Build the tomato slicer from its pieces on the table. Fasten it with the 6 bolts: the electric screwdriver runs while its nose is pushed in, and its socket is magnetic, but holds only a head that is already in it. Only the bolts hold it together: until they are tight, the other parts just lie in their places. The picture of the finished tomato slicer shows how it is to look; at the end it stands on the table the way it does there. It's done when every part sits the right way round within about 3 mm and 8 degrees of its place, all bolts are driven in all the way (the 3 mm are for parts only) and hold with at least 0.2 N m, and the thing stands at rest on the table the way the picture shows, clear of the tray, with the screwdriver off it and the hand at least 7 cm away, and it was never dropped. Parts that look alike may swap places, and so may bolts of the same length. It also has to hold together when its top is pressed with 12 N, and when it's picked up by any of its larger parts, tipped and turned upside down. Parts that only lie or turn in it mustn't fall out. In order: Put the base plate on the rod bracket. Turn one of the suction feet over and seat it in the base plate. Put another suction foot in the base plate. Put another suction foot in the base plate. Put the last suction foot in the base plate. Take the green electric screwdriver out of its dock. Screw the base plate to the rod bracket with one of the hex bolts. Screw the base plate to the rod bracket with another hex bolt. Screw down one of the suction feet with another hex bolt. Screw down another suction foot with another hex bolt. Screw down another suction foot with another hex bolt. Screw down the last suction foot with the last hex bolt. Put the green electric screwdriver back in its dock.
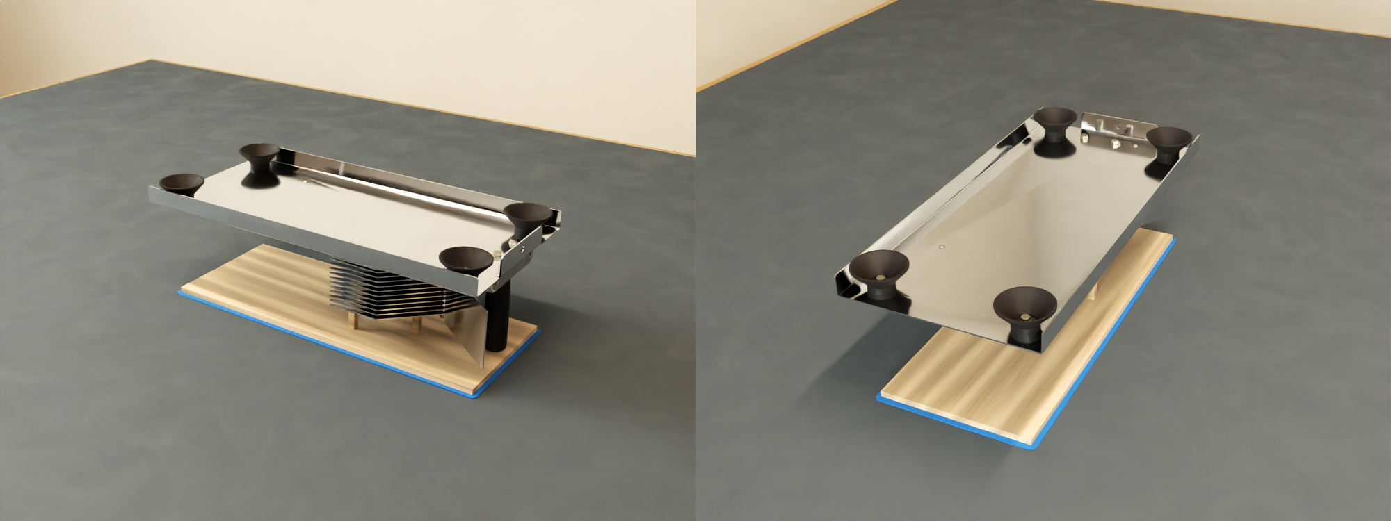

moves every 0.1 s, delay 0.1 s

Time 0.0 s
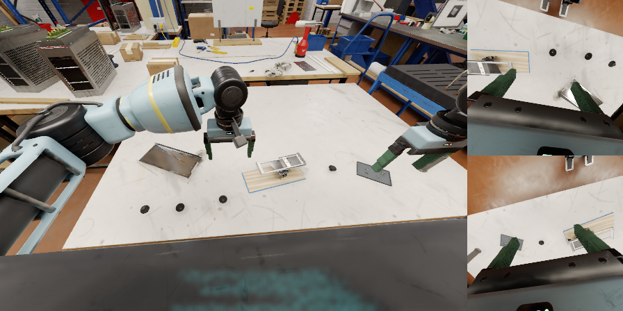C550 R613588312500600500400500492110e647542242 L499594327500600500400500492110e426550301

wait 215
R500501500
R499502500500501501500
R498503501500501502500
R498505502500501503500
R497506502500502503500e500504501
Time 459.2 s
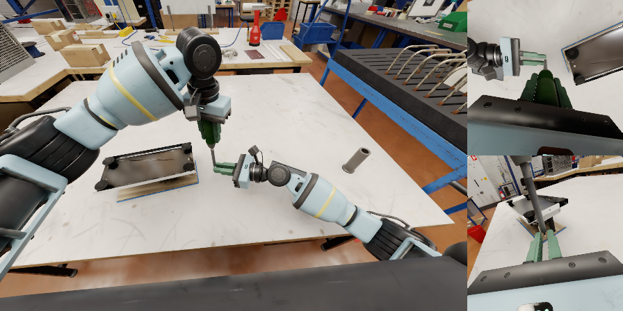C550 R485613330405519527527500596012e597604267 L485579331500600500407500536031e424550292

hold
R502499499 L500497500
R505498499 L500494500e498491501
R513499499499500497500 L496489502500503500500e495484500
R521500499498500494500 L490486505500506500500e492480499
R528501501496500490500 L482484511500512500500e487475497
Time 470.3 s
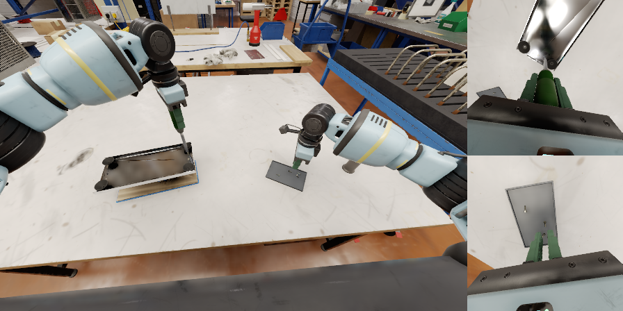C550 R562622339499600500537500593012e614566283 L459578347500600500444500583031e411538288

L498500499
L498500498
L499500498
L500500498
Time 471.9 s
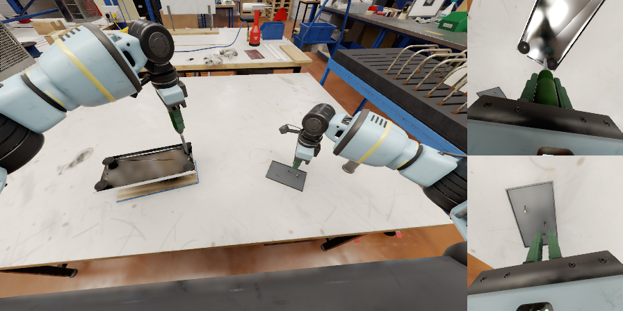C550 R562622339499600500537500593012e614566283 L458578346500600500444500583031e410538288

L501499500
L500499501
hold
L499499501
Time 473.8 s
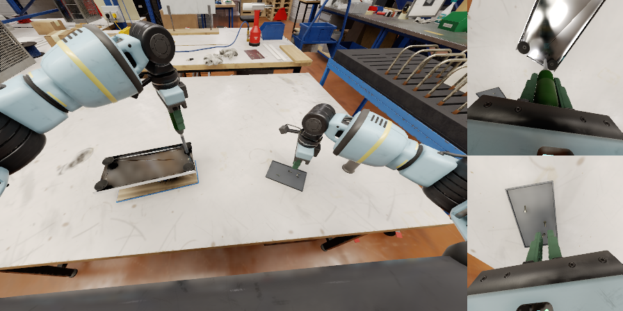C550 R562622339499600500537500593012e614566283 L458579347500600500444500583031e410538288

hold
hold
L500501500
L500502499
L500499500
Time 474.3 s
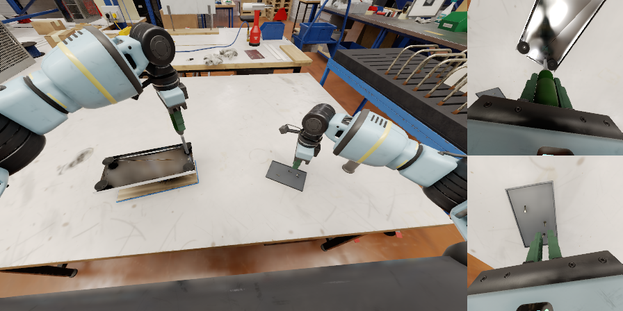C550 R562622339499600500537500593012e614567283 L458579346500600500444500583031e410539288

hold
hold
L500499499
hold
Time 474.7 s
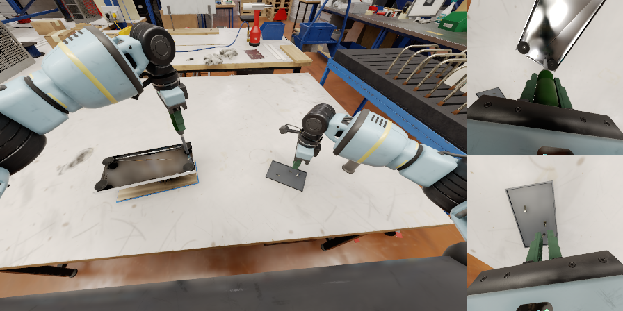C550 R562622339499600500537501593012e614566283 L458579346500600500444500583031e410539288

hold
L500500500
L500502499
L500504499
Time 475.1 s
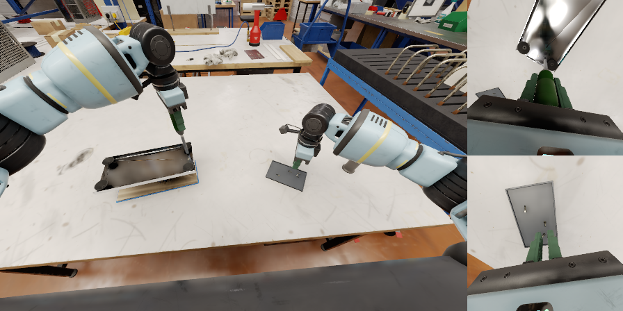C550 R562622339499600500537500593012e614566283 L458579346500600500444500583031e410539288

hold
L500504500
hold
hold
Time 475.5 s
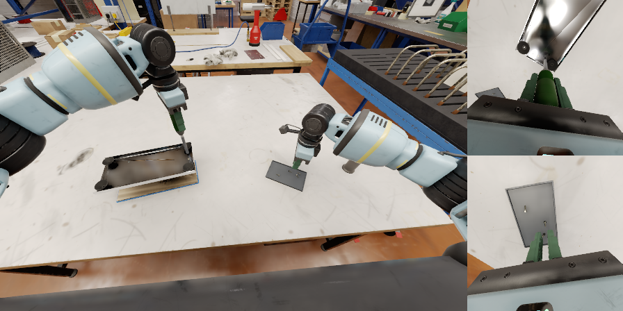C550 R562622339499600500537500593012e614567283 L458580346500600500444500583031e410539288

Le500507500
L499505499
hold
L500504500
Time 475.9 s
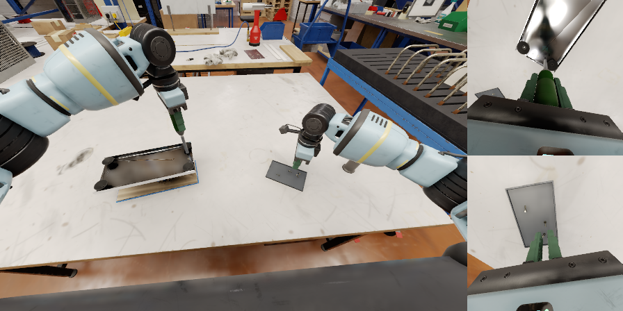C550 R562622338499600500537501593012e614566283 L458580346500600501444499583031e410540288

L500505500
hold
L499506499
hold
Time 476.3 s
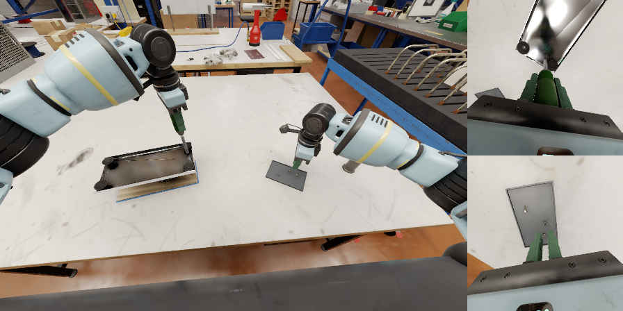C550 R562621338499600500537500593012e614566283 L458580346500600500444500583031e410540288

hold
L500505500
hold
L500506500
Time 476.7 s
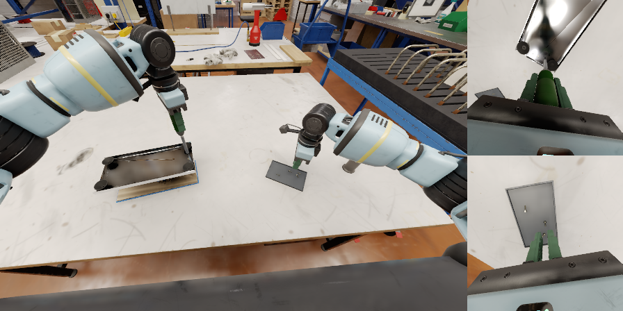C550 R562621338499600500537500593012e614566283 L458580346500600500444500583031e410540288

hold
hold
hold
hold
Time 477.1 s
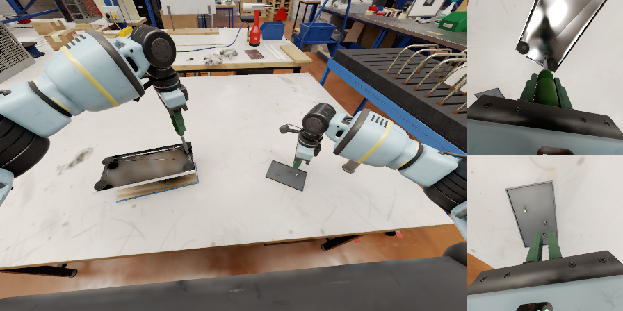C550 R562621338499600500537500593012e614566283 L458580346500600500444500583031e410541288

L499506499
hold
hold
hold
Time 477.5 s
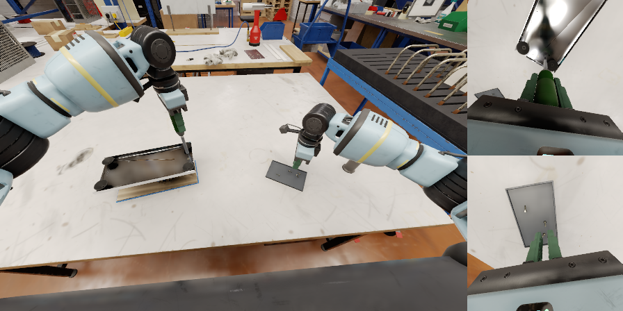C550 R562621338499600500537500593012e614566283 L458581346500600501444500583031e409541288

L500506500
hold
hold
hold
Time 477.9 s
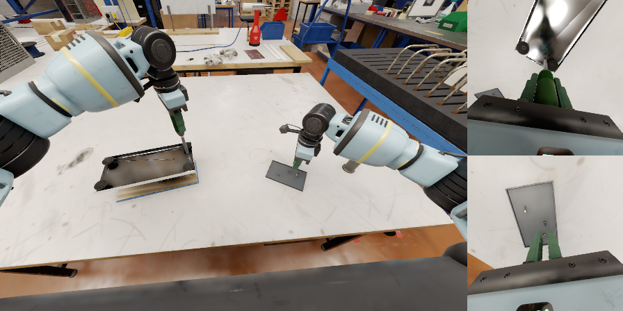C550 R562621338499600500537500593012e614566283 L458581346500600500444500583031e410541288

hold
L499506499
hold
R500502501500501500500
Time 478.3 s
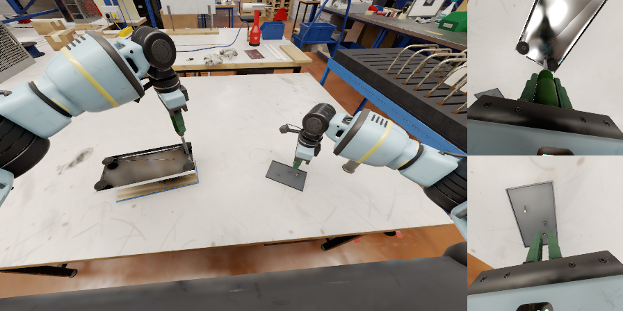C550 R562621338499600500537500593012e614566283 L458581346500600501444499583031e410541288

R500505501500502500500 L500506500
R500511500500504500500
R500516500500506500500
R500518501500507500500
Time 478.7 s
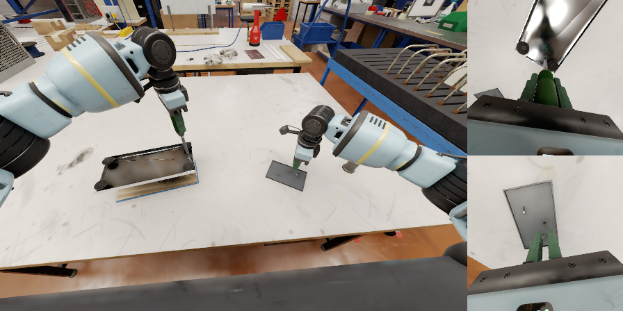C550 R562624339499600500540500592012e614568283 L458581346500600500444500583031e410541288

R500517501500507500500
R501513501500505500500 L500506499499501500500
R500509501
R500506501
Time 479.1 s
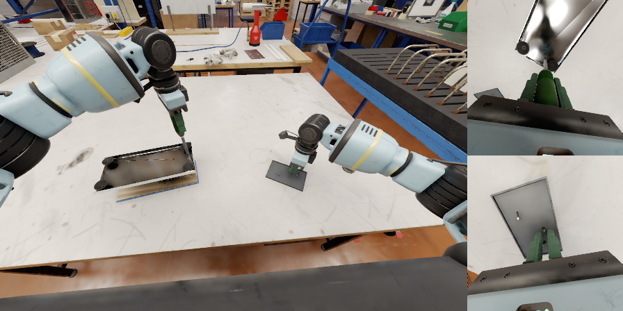C550 R562631339499600500548501587012e613571282 L458581346500600500444500583031e410541288

hold
R500501500
R500501500500500500488
hold
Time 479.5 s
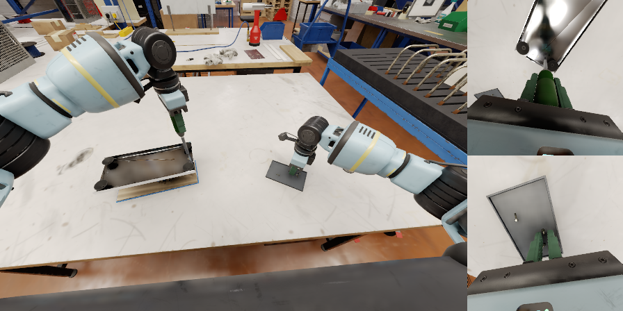C550 R562632339499600500549501587012e613571282 L458581346500600500444500583031e410541288

hold
hold
hold
hold
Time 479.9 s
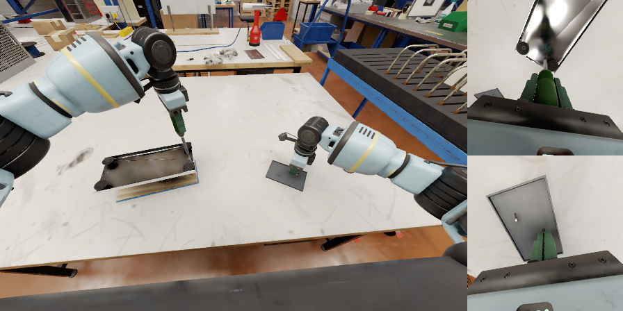C550 R562633339499600500549501587002e613572282 L458581346500600501444499583031e410541288

hold
hold
hold
hold
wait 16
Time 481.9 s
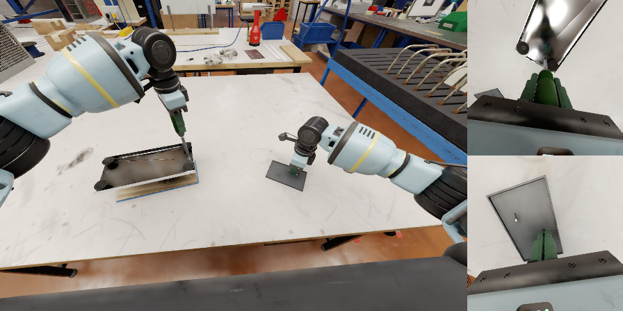C550 R562633339499600500549501587002e613572282 L458581346500600501444500583031e410541288

hold
hold
hold
hold
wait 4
